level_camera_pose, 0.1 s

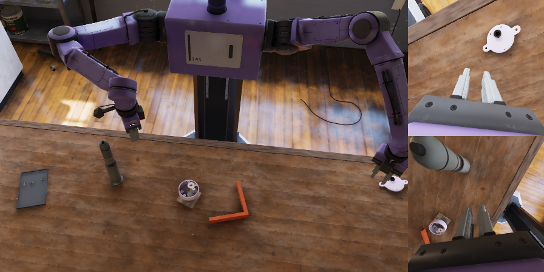R -236 986 781, 1 100 -1, -38 1 92, 15. L 581 1069 671, -1 100 0, 76 1 -65, 28. Base. Camera 1923, 0 79 62, 100 0 0
R441747445501600499462501592015 L645767418499600500576501435028 B500500500

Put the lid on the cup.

R441747445501600500462501592015 L659771418499600500583501444038
